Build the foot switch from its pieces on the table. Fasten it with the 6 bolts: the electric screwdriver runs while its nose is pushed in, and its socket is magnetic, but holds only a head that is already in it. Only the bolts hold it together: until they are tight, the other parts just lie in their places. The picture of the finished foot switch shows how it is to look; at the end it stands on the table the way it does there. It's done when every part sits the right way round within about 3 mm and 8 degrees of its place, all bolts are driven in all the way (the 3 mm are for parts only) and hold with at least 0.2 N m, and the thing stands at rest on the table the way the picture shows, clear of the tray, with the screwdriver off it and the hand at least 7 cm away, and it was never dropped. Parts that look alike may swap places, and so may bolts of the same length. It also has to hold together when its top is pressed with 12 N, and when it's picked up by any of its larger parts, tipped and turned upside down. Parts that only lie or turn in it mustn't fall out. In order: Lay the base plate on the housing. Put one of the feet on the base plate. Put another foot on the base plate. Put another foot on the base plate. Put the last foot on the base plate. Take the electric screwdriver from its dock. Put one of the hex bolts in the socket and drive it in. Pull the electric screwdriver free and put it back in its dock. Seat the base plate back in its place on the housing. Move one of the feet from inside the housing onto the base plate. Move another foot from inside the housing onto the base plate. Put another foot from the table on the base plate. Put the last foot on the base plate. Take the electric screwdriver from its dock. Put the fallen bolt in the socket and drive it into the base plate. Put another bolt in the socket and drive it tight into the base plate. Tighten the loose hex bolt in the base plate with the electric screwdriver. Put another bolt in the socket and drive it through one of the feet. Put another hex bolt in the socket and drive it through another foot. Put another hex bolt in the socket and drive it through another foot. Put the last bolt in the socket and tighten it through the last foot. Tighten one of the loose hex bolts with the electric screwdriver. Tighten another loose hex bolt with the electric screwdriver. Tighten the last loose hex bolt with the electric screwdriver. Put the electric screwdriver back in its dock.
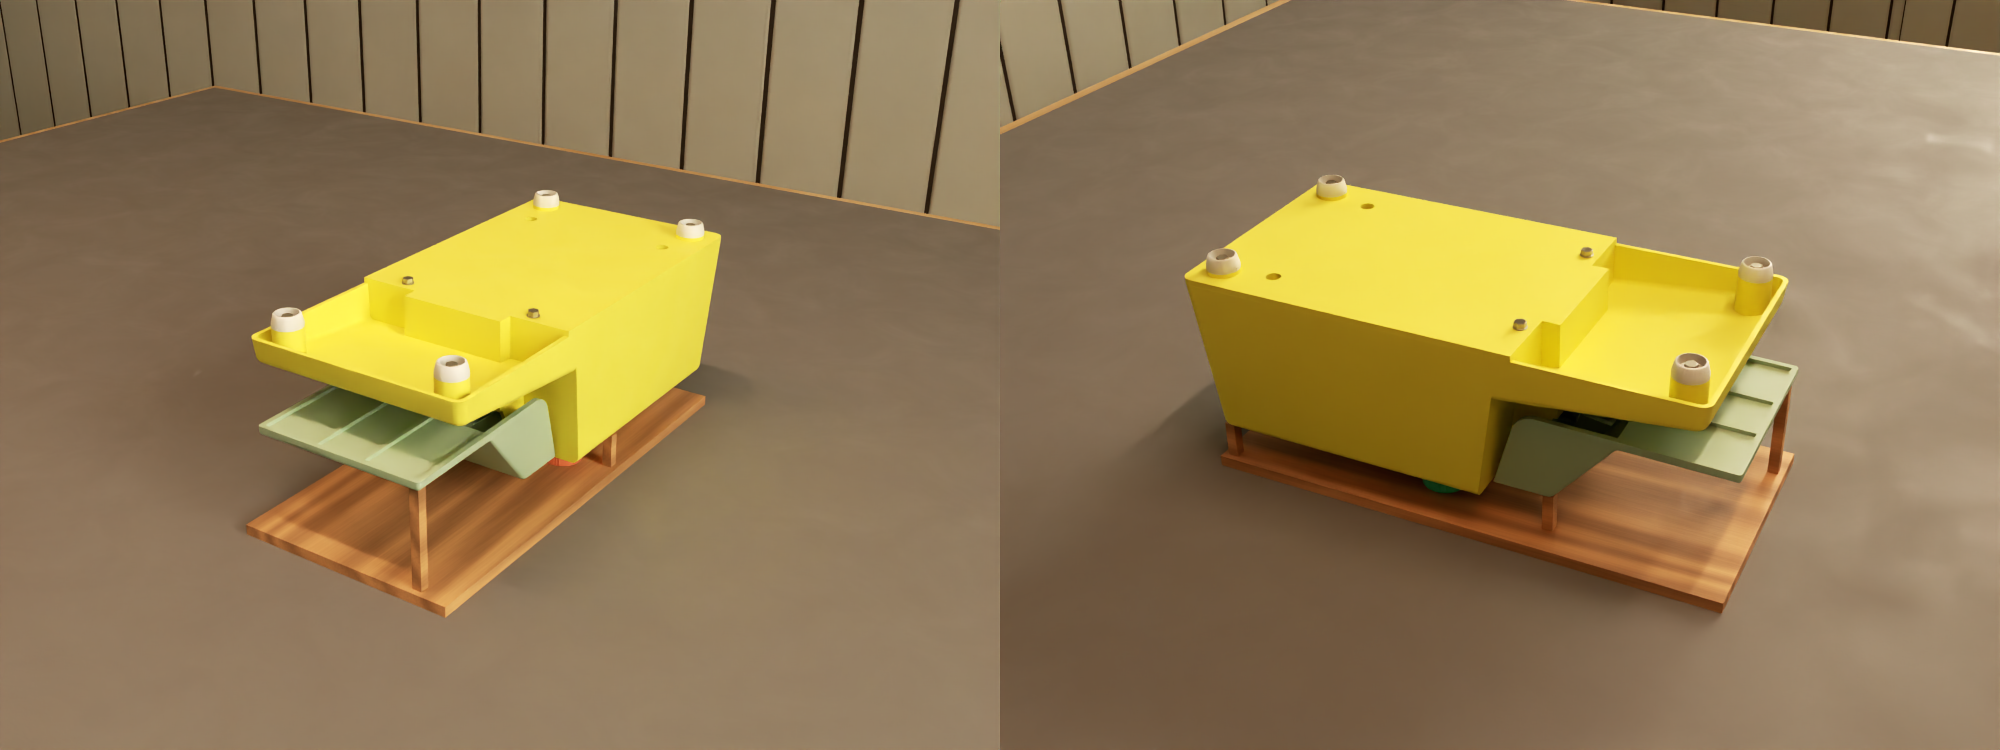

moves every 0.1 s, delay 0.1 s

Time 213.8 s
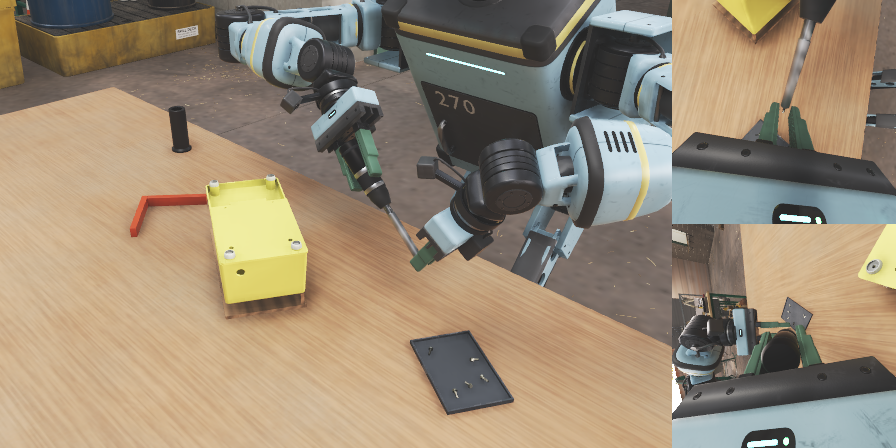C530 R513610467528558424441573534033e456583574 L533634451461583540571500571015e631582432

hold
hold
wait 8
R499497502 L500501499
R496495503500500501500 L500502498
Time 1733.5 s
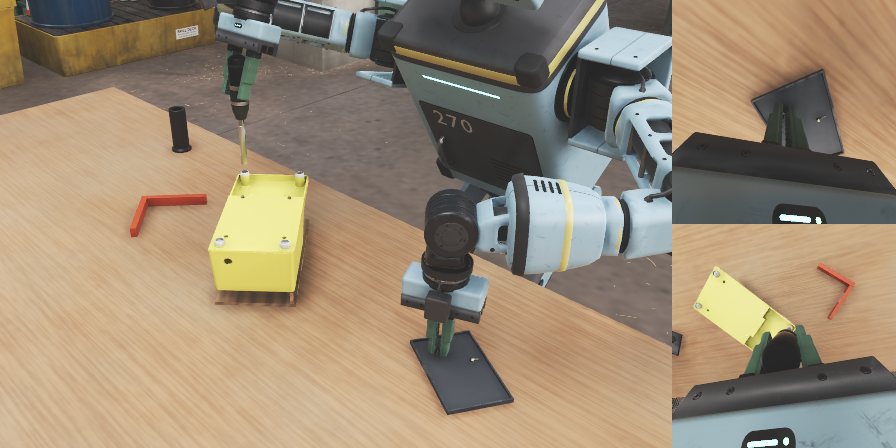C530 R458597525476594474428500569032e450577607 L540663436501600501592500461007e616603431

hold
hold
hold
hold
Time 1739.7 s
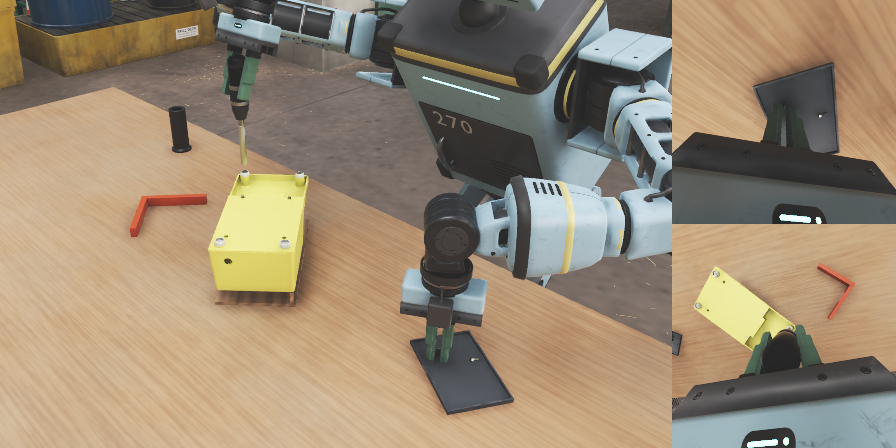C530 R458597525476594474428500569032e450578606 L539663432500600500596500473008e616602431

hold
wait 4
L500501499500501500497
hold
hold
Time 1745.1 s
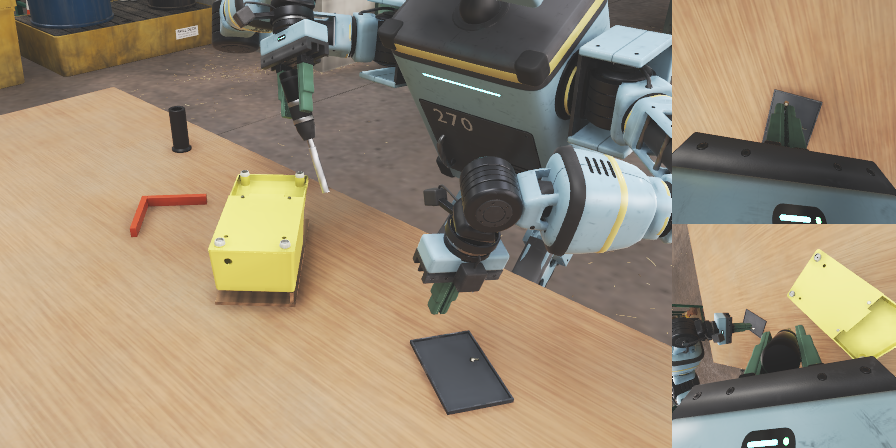C530 R489593491508579439430548553032e451582587 L538644439479595523594513531002e625599431

R534516464487497489500e503524481 L493481518516478503500
R532519466488497489500 L491483518516480502500e506498500
R528519471490497491500 L490486517514483501500
R523516477492498493500 L490489514511487501500
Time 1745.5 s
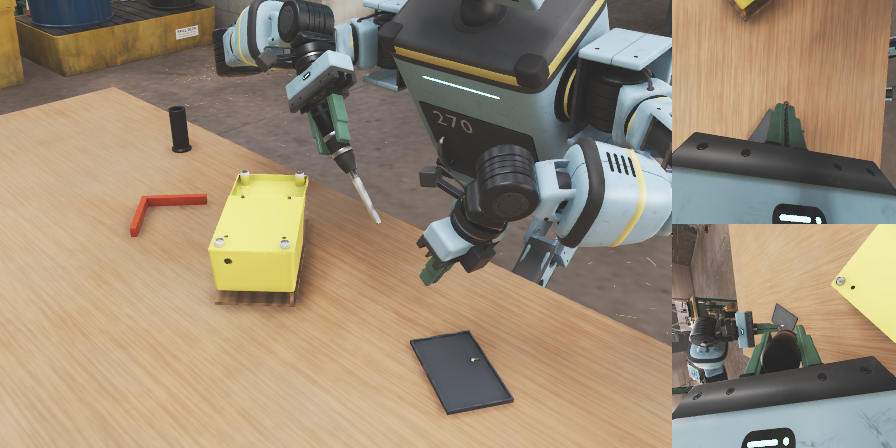C530 R503601476523564427438568540032e453593578 L534637446466587536579505562002e629599431

R516514485496499496500 L493494511508492501500
R509509491498499498500 L495496507504496501500
R504504496 L497498503
hold
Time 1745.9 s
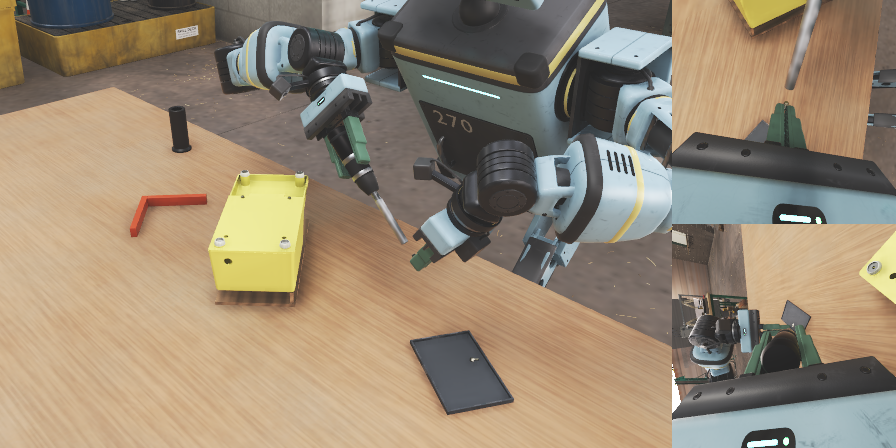C530 R509606469527558424441573535032e455599573 L532634450461583540571499570002e630599431

L500500500500500500500
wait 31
R501501499
R502502498
R504504497
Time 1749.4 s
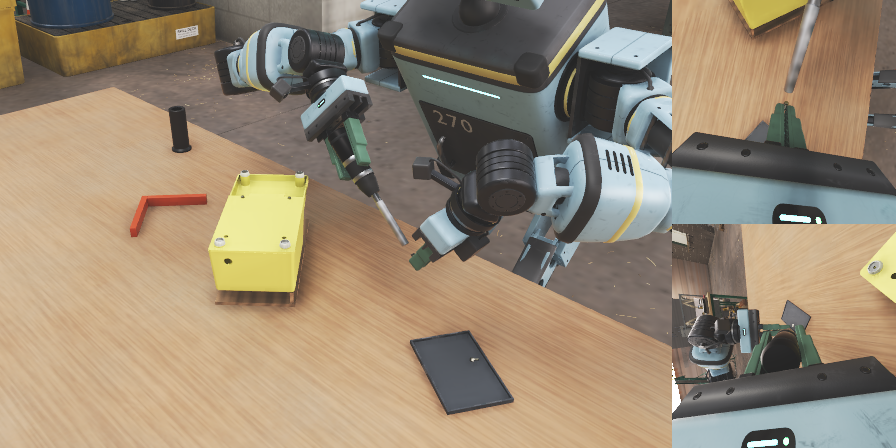C530 R509606469527558424441573534032e455600573 L532634451461583540571499570002e629599431

R505505497
R505505497 L500499500
R503504498
R502503498
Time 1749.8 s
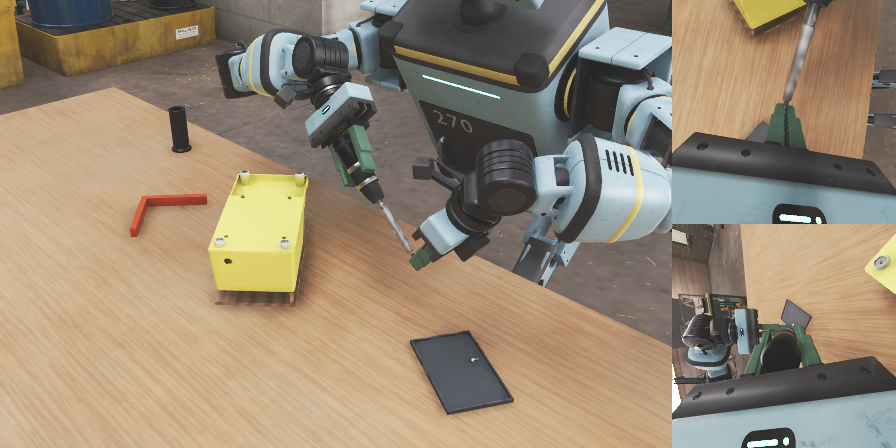C530 R511609468527558424441573534032e456601571 L532634450461583540571499570002e629599431

R502502498
R503503498
R503503497
R503503497
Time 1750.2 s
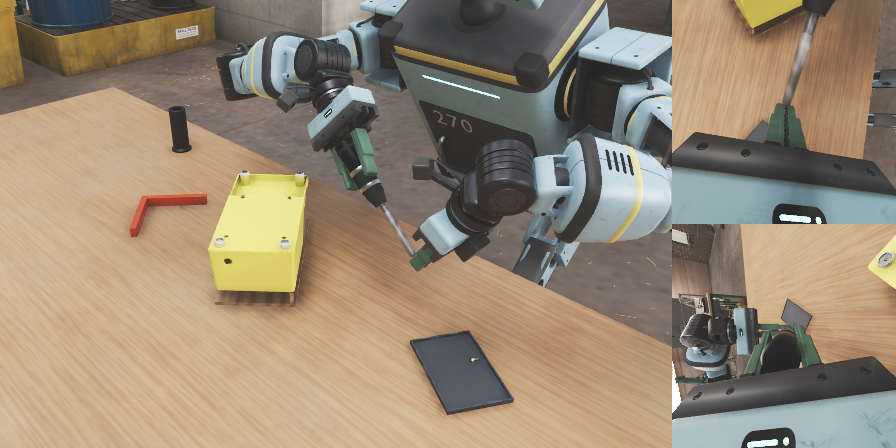C530 R512609467528558423441573534032e456602570 L532634450462583540571499570003e629599431

R504503496
hold
hold
R502502498 L498497503501500501500
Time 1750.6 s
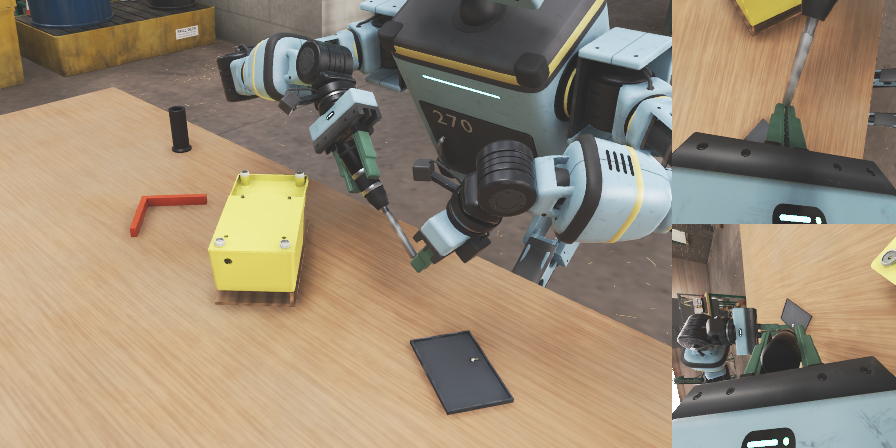C530 R512610466527559424440573535032e457602569 L532635450462584539571499570003e629599431

R502502498
hold
L498499502501500501509
L498498502
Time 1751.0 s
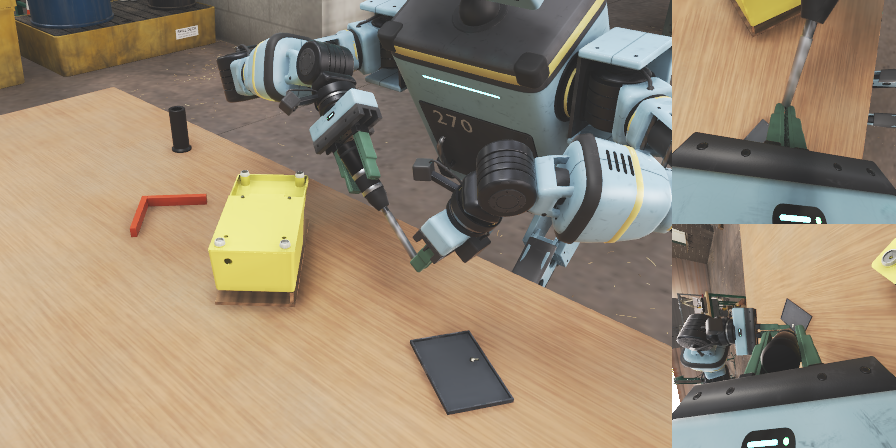C530 R512610466527559424440573534032e457602569 L532634450462584540571499570003e629599431

L498498503
L498497503500500501500
hold
L498498503
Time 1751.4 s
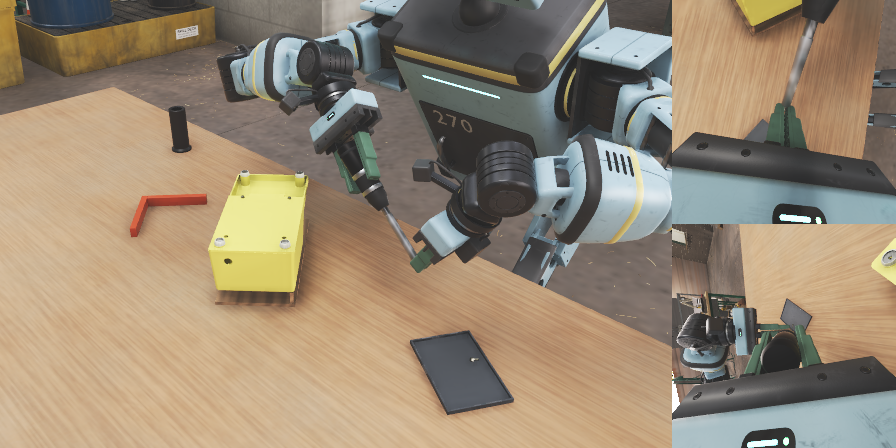C530 R512610466527559424440572535032e457602569 L532635450462584539571499571003e629599431

L499498502
L499498502
L498497502
L498498503
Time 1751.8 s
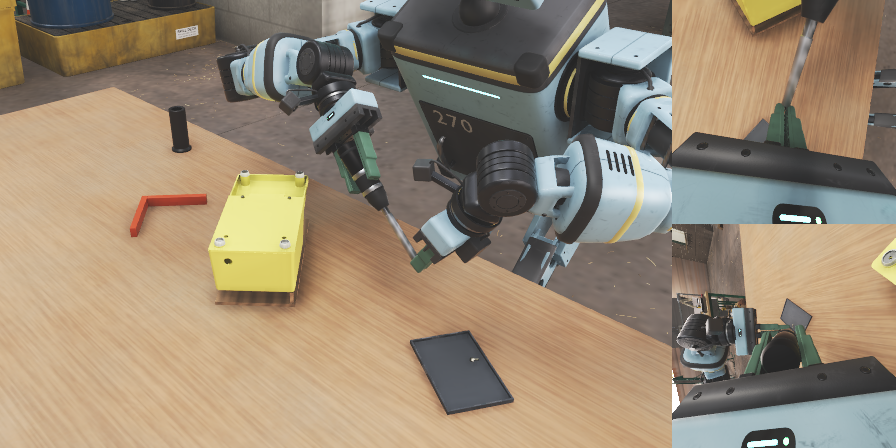C530 R512610466527559424440572535032e457602569 L532635450462584539571499571003e630599431

L498497503
hold
hold
L498499502
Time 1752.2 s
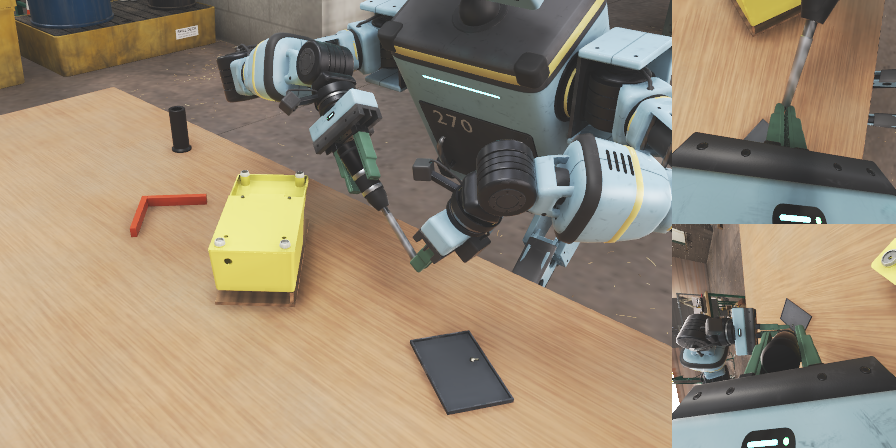C530 R512610466527559424440572534032e457602569 L532634450462584539571499571003e629599431

hold
L498498503
L498497503
hold
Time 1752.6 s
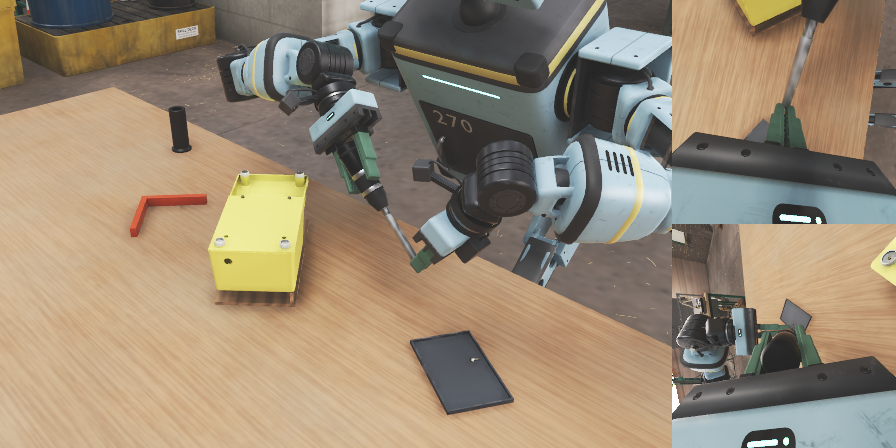C530 R512610466527559424440572535032e457602569 L532635450462584539571499571003e629599431

R501499500 L498498502
R500498501 L498498502501500501514
L498498502500500501512
hold
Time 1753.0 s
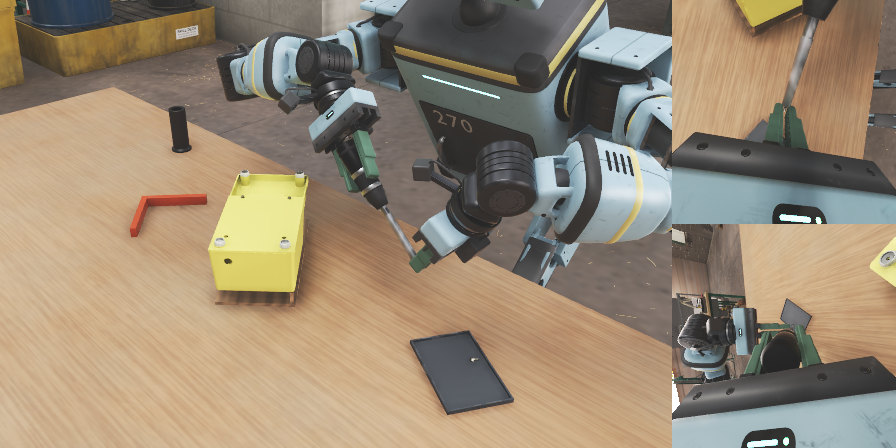C530 R512610467528559424440572535032e457601570 L532634450461583539571499571013e629599431

hold
hold
hold
hold
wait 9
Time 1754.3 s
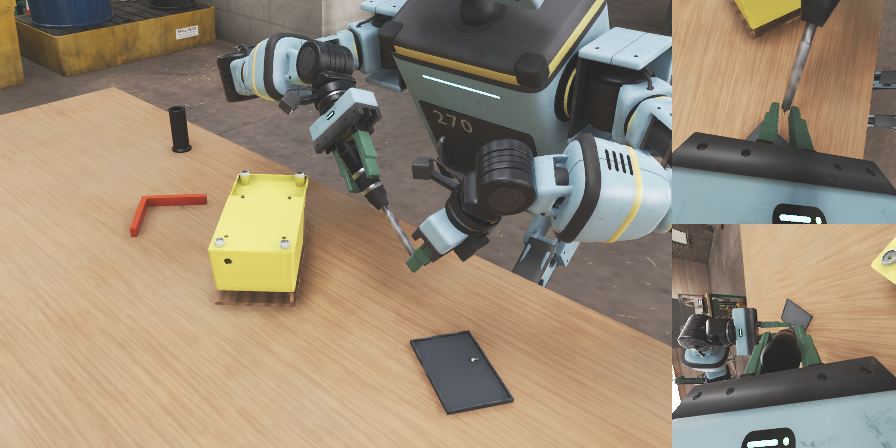C530 R512610466527558424441573534032e457602569 L531634450461583540571500571015e629599431

hold
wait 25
R499498501
R497496503
R491492504501500502500
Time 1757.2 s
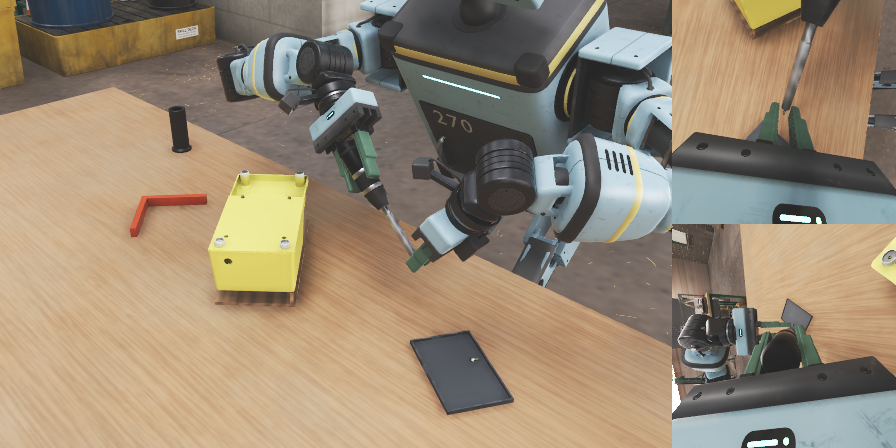C530 R512610466527558424441573534032e457602570 L531634450461583540571500571015e629599431

R483487506503500506500
R473481506506500509500 L501501500
R463478505510499513500 L501502499
R456476502512499515500 L497504501501500501500
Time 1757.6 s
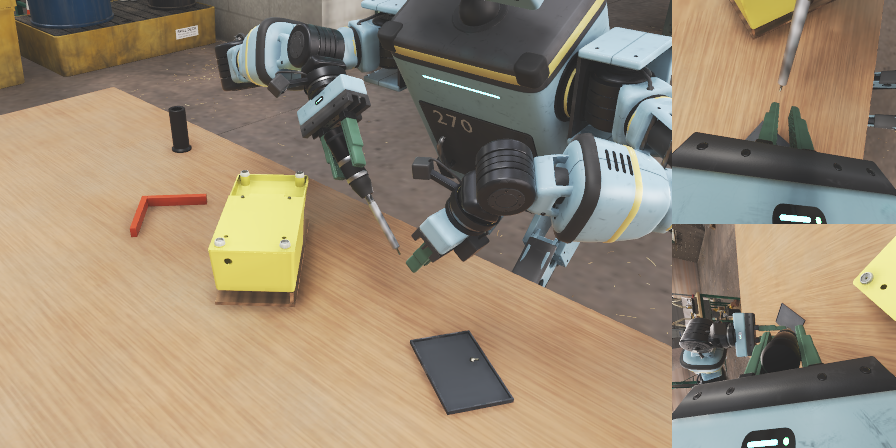C530 R505605469522564427435566538032e455595571 L531634451461583540571500570015e629599431

R452476498513499517500 L491505504502500502500
R450479496514498517500 L481503511503500502500
R448481494515497517500 L471499518504500504500
R447486493515497517500 L463496524505500505503
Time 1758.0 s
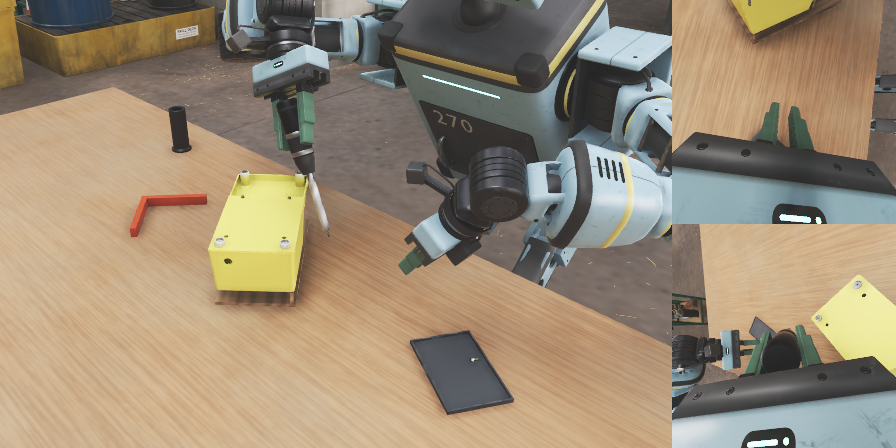C530 R485595469507581442421540547032e458581568 L527636453459581542571499570015e626601431

R449492492515497516500 L459492528505500505500e466502500
R455499493514498514500 L456488531506500506497
R464505494511498511500 L456487531506500506500
R475507495507499508500 L456487532505500506497
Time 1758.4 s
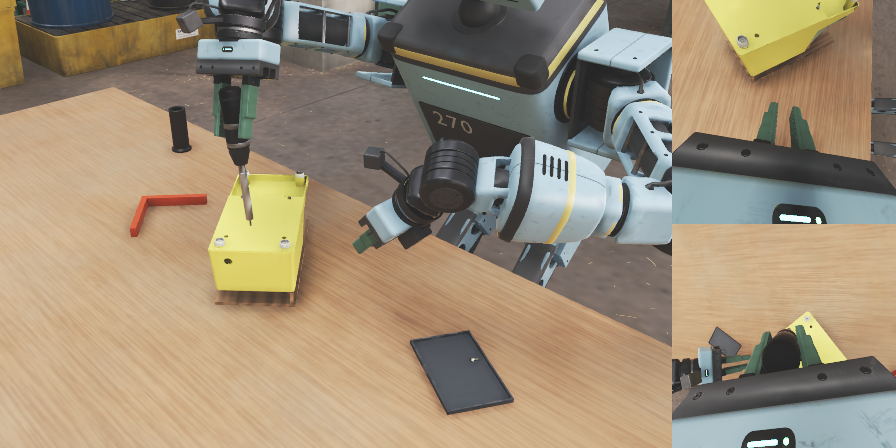C530 R463592466489592462413510549032e466571558 L510633464454574548571499570015e612602431

R486508498504500504500 L457490532505499506500
R494505499502500502500 L458494530506499506497e465504510
R498502500 L460499529506500506500
L466504525504500505500
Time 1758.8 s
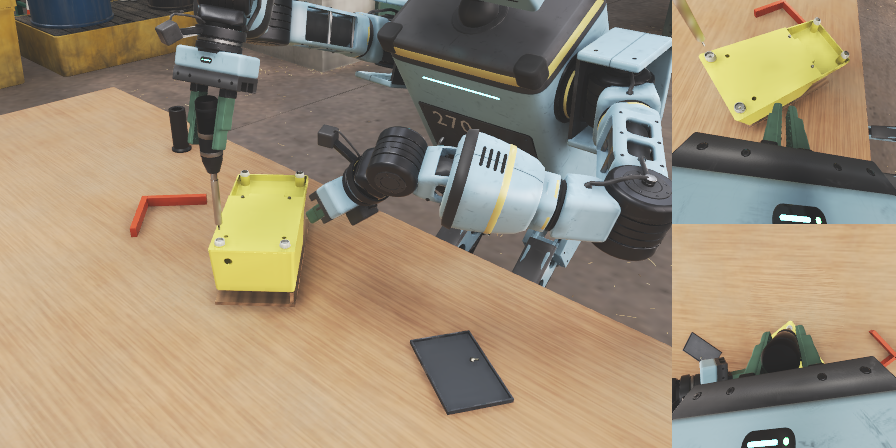C530 R456594465483594469412500548032e470570554 L491629478448566554571499570008e595604435

R500500500 L474510519503500504500
L483510511502499503500
L491508506501499502500
L497505502
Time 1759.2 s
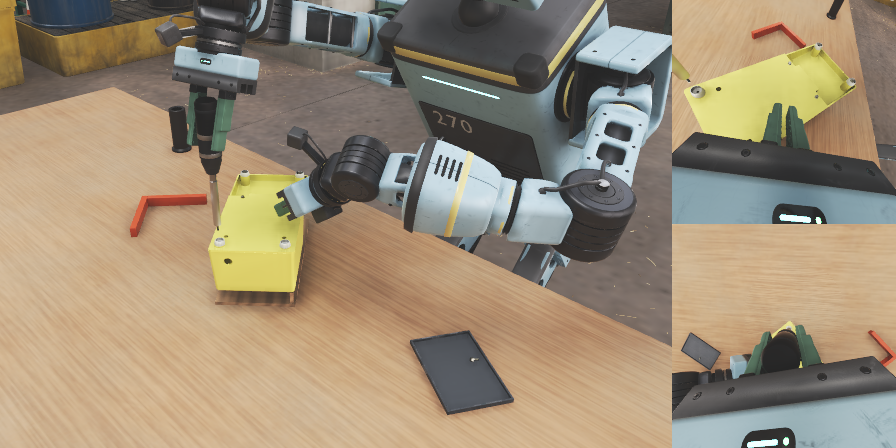C530 R456595465483594469412500548032e470570554 L479632487444560557571499570008e585608440

hold
hold
hold
hold
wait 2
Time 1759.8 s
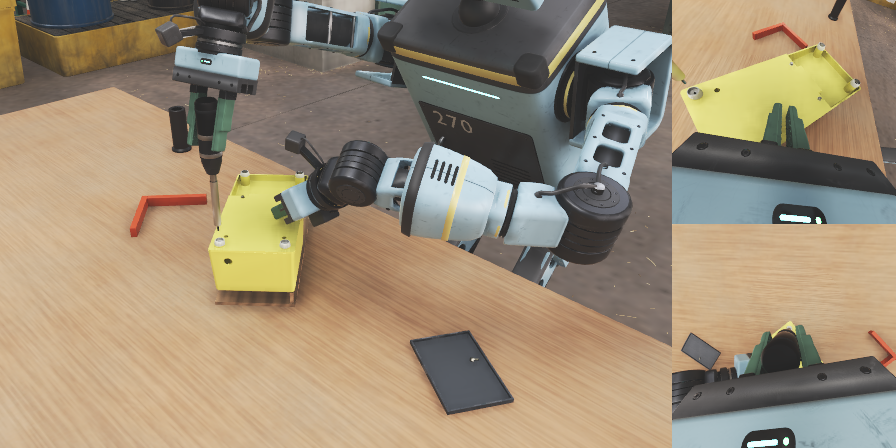C530 R456595465483594469412500548032e470570554 L478633487443559557571500571008e585609440

hold
hold
hold
hold
hold
hold
hold
L500500501
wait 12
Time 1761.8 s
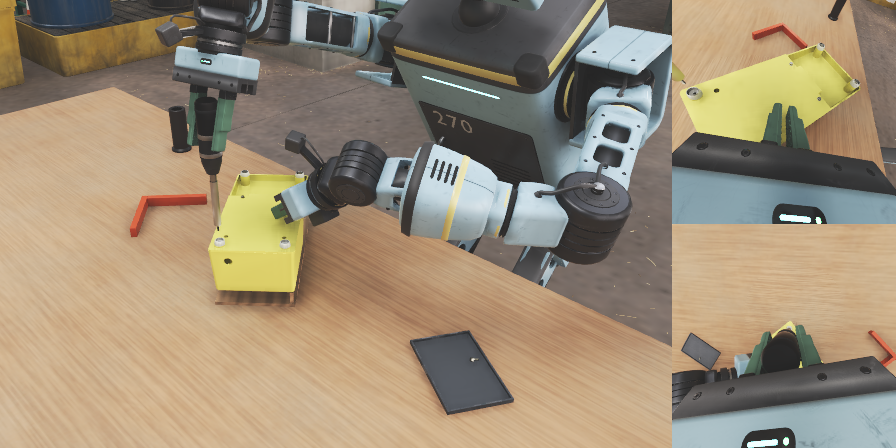C530 R456595465483594469412500548032e470570554 L478633487443559557571500571008e585609440

hold
hold
hold
hold
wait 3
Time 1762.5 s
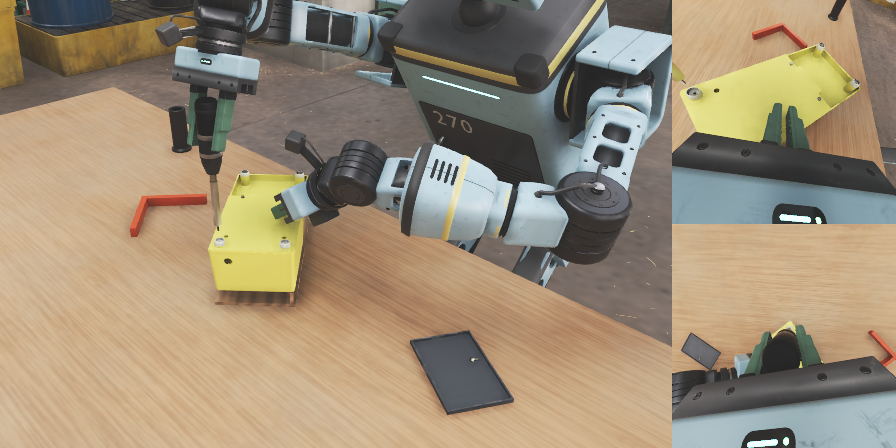C530 R456595465483594469412500548032e470570554 L478633487443559557571500571008e585609440

R500502500
R500505500
R500508500
R500509501
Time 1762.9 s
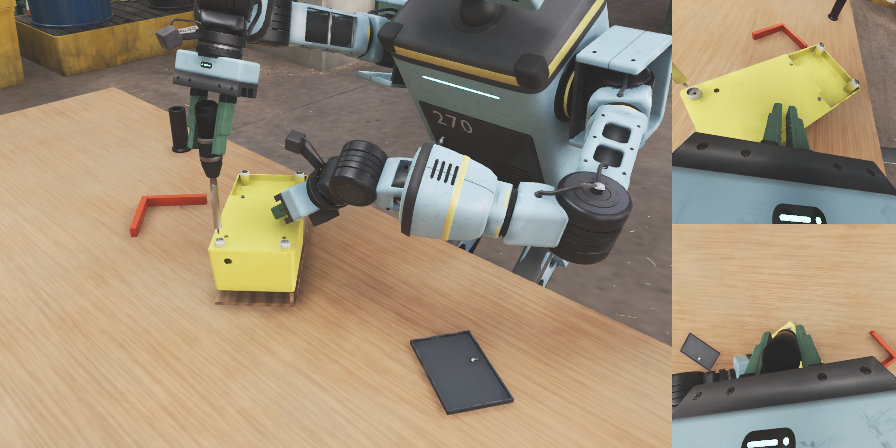C530 R456596465483594469412500548032e469571554 L478633487443559557571500571008e585609440

R500508501
R500505501
R500502500
R500501500
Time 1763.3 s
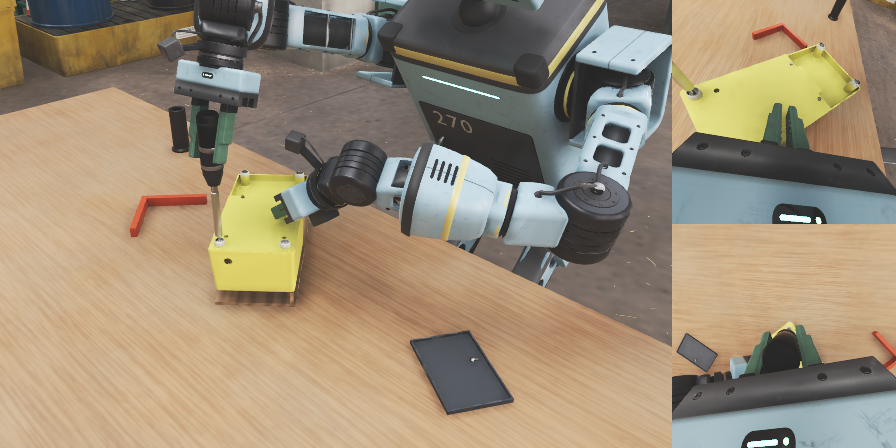C530 R456600465483594469412500548032e468573555 L478633487443559557571500571008e585609440

R500501500
R500501500
hold
hold
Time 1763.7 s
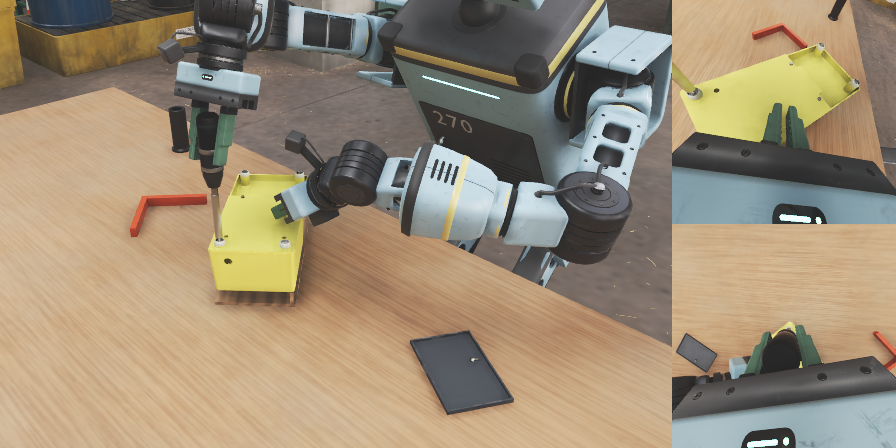C530 R456600465483594469412500548032e468573555 L478633487443559557571500571008e585609440

hold
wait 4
R500500500
hold
R500501500
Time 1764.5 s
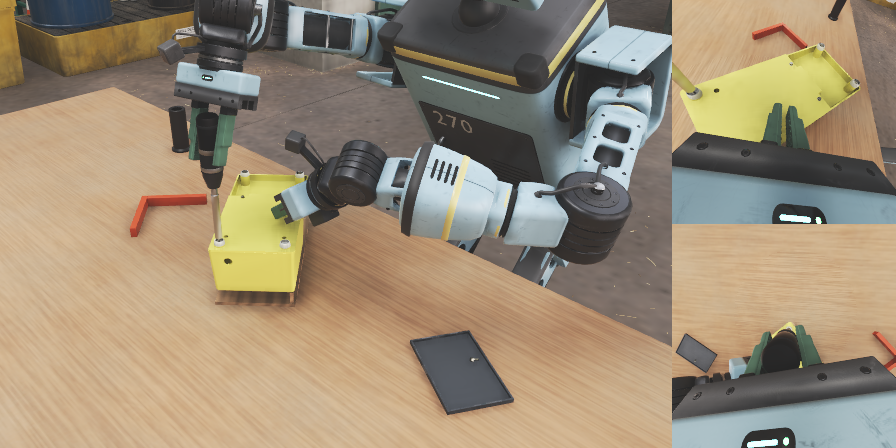C530 R456600465483594469412500548032e468573555 L478633487443559557571500571008e585609440

R500502500
hold
hold
hold
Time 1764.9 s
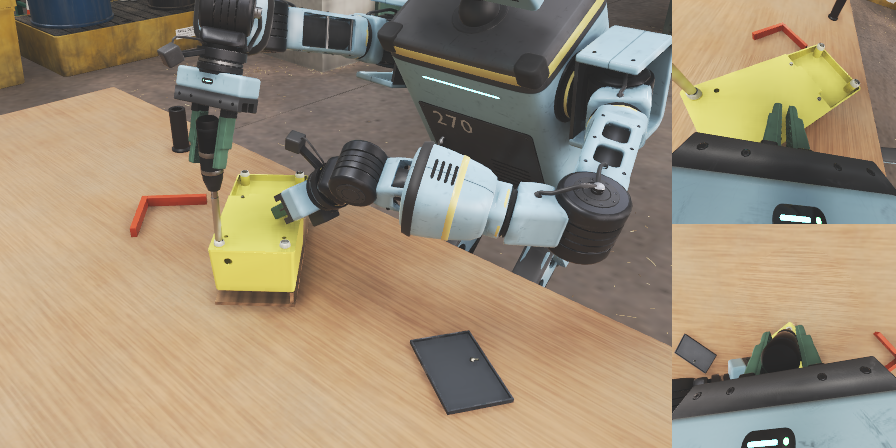C530 R456601464483594469412500548032e468574555 L478633487443559557571500571008e585609440

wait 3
R501500501
hold
R500501501
hold
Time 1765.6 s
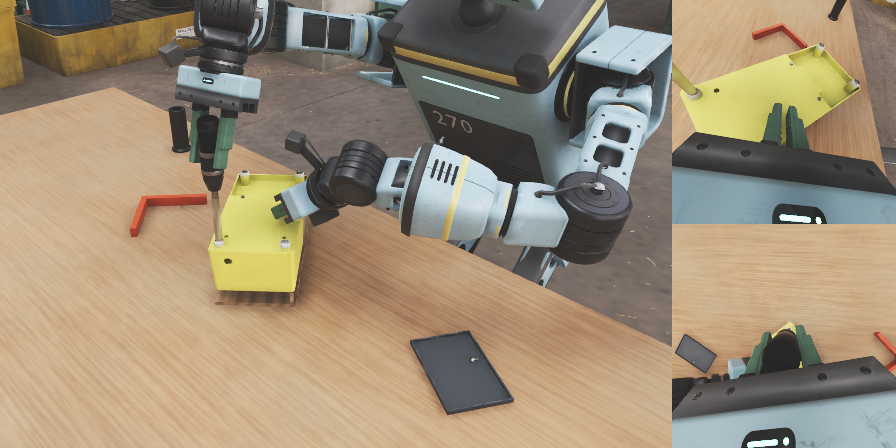C530 R456601465483593469412500548032e467574555 L478633487443559557571500571008e585609440

R499501501
R499501500
hold
R500500499
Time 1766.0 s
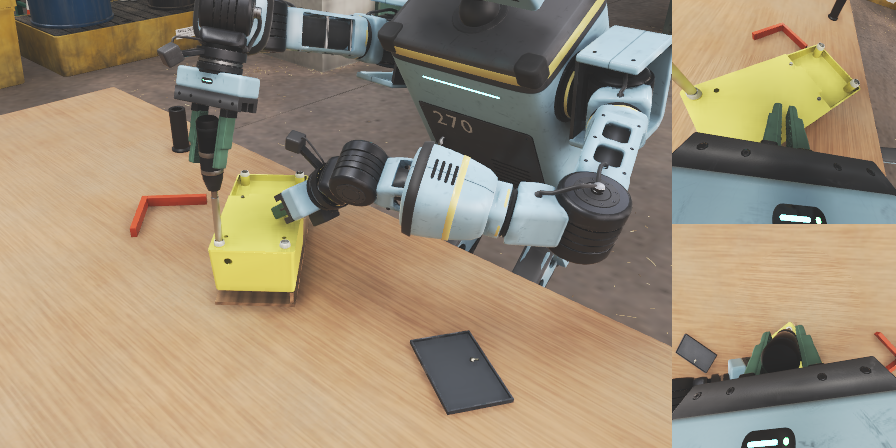C530 R455601465483594469412501548032e467574555 L478633487443559557571500571008e585609440

hold
R501500499
R501500500
hold
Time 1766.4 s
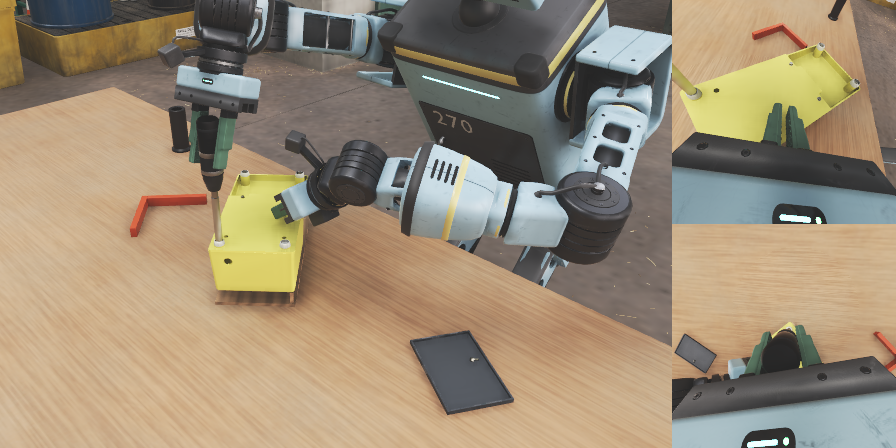C530 R456601464483594469412500548032e468574555 L478633487443559557571500571008e585609440

R501500501
R501500502
hold
hold
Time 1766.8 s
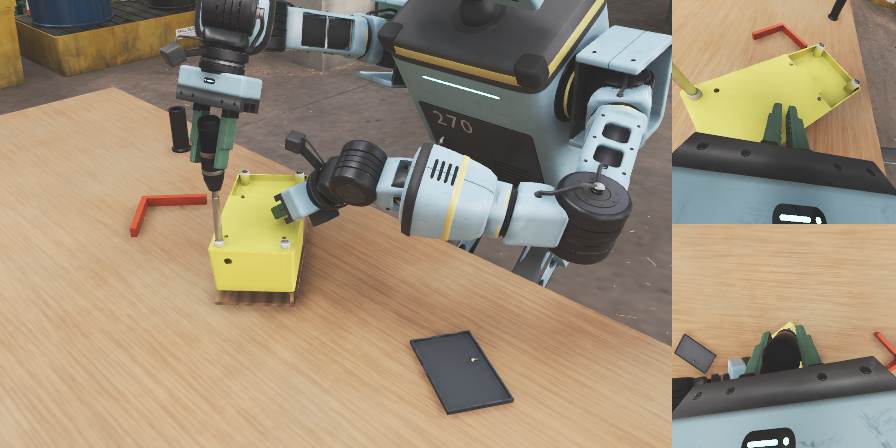C530 R456601465482593469412500548032e467574555 L478633487443559557571500571008e585609440

hold
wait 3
R500500500
hold
R499501500
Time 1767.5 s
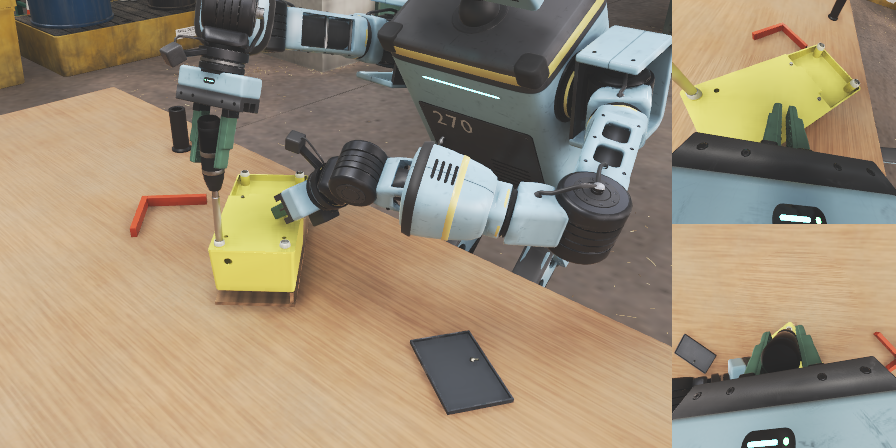C530 R456601465482593469412500548032e467574555 L478633487443559557571500571008e585609440

R499500499
R499501499
R499501499
R499500499
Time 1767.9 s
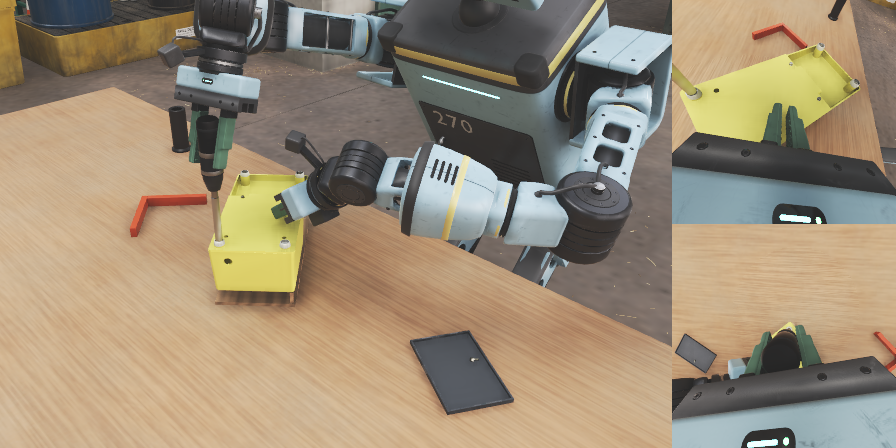C530 R456601464483594469412500548032e468574555 L478633487443559557571500571008e585609440

hold
hold
hold
hold
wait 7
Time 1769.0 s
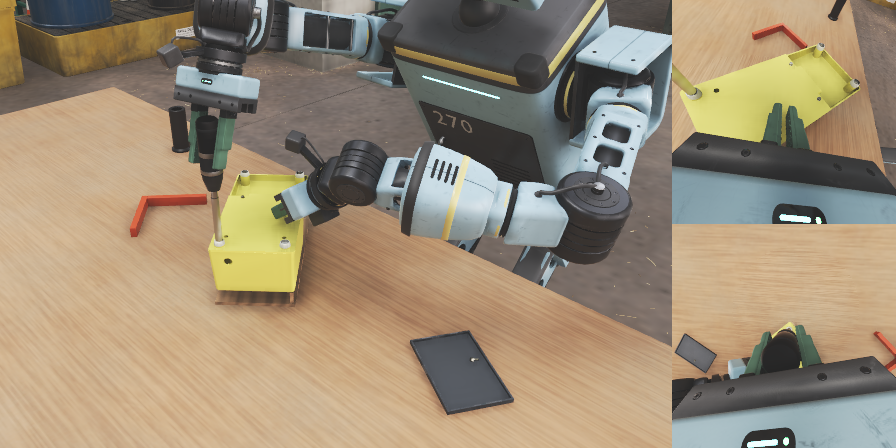C530 R455601464483594470412500548032e468574554 L478633487443559557571500571008e585609440

hold
hold
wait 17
R500501500 L500501500
R500504501 L500503500
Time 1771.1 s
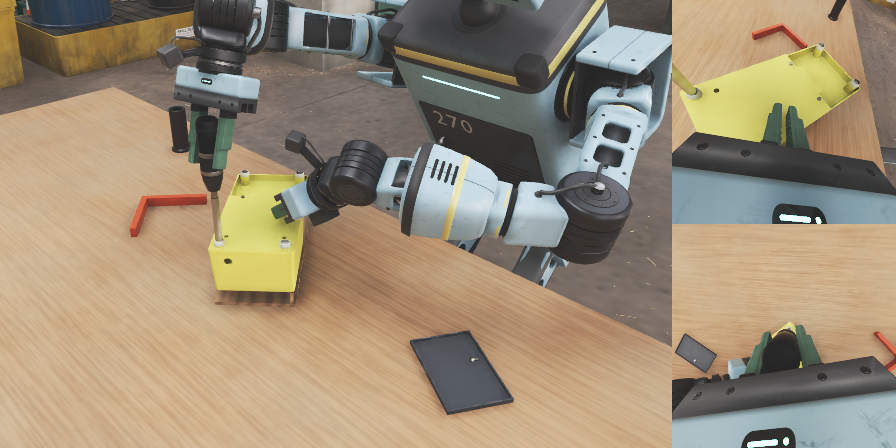C530 R455601464483594470412500548032e468574554 L478633487443559557571500571008e585609440

R500505501 L500506500
R500506500 L500507499
R500506500 L500507499
R500507499 L500508499
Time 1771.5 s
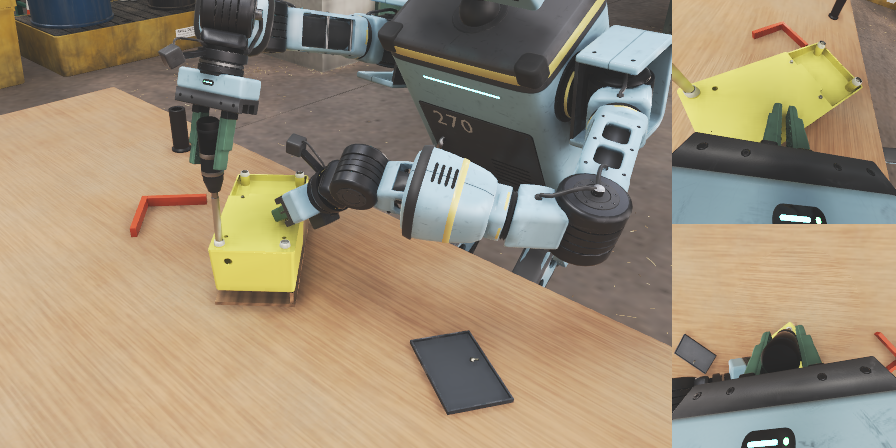C530 R456602465483593469412500548032e467574555 L479634487443559557571500571008e585610440

hold
R499506499
hold
R499506499 L500509500
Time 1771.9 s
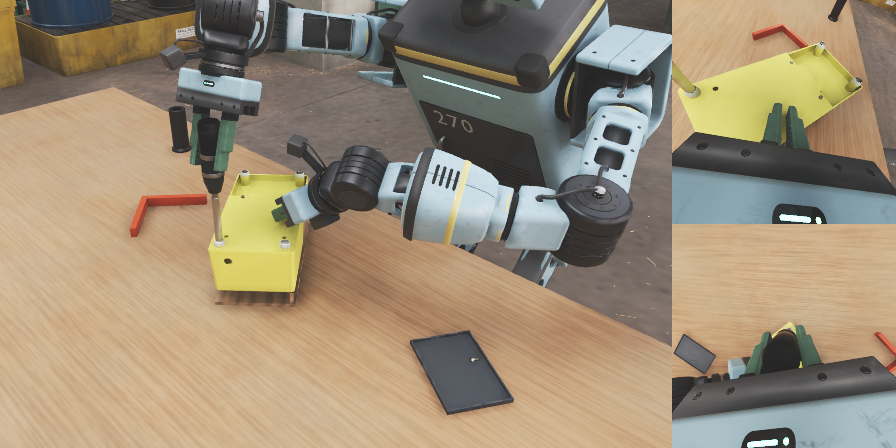C530 R456602465483593469412500548032e467574555 L478634487442558557571500571008e585611440

L500508500
hold
R499506499
hold
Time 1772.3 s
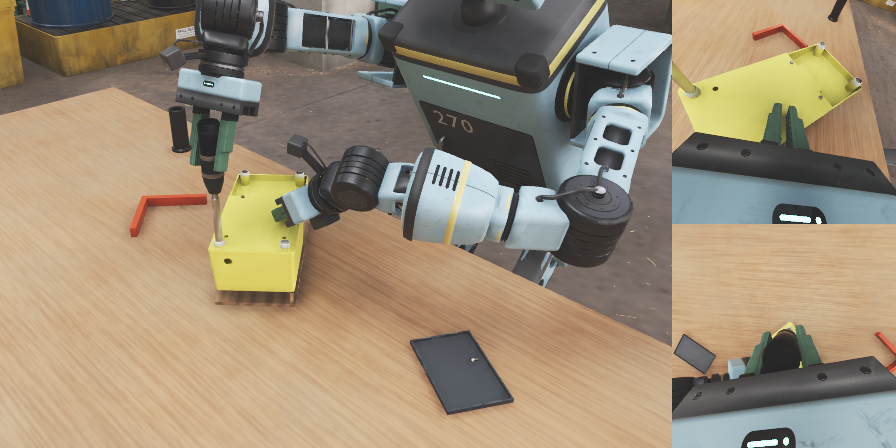C530 R456602465483593469412500548032e467575555 L478634487442558557571500571008e585611440

hold
R499506500
hold
R499506499
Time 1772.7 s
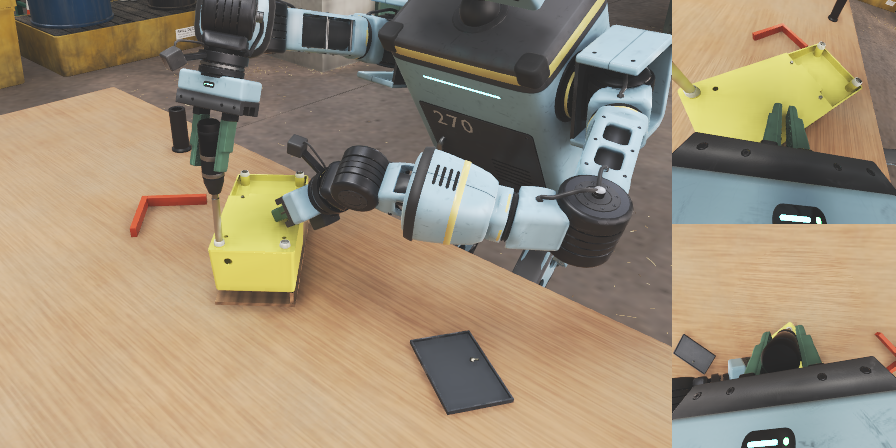C530 R456603465483593468412500548032e467575555 L478634487442558557571500571008e585611440

hold
Le498519506
R499505499
R499502500
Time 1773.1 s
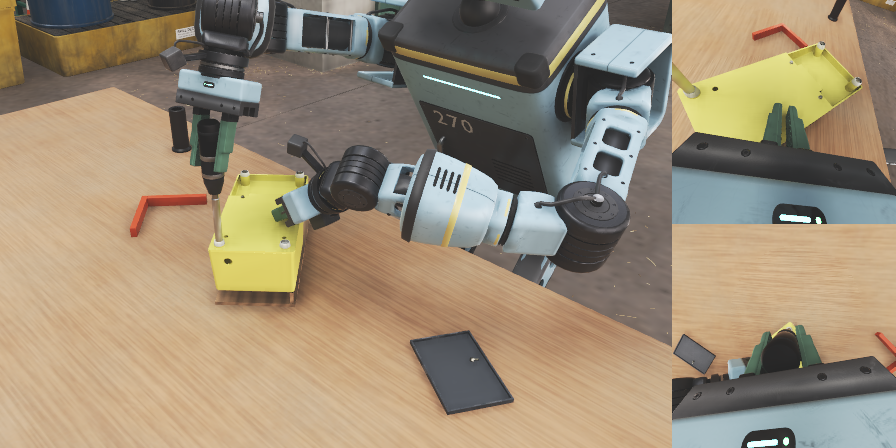C530 R456603465483593469412500548032e467575555 L479634487442558557571500571008e585614441

R500498500
R499495500
R499493499
R500487500
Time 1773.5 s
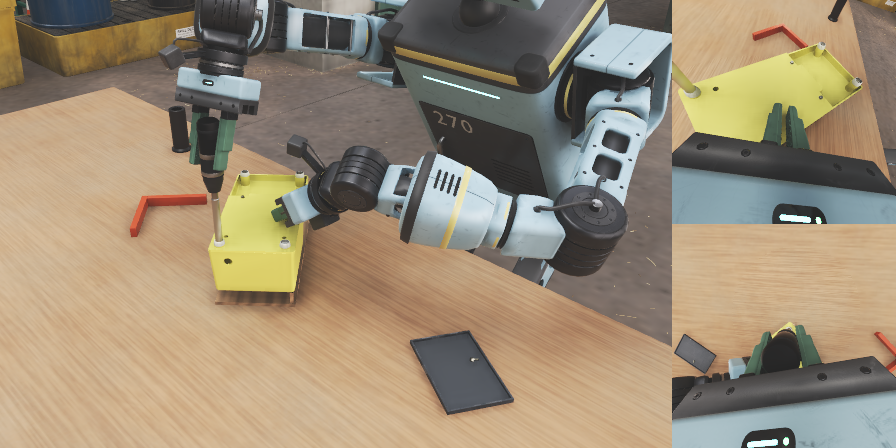C530 R455602465483594469412500548032e467574555 L478634487442558557571500571008e585615442

R501486500
R500492500
hold
hold
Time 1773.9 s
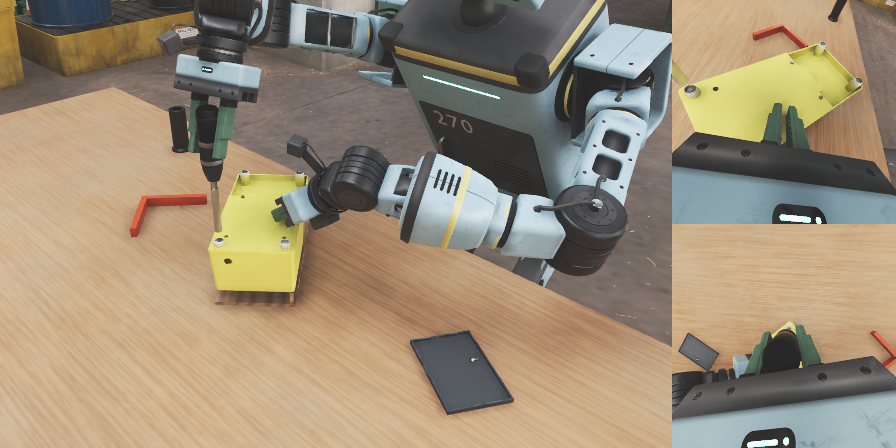C530 R456597465483594469412500548032e469572554 L478634487442558557571500571008e585615442

hold
hold
hold
hold
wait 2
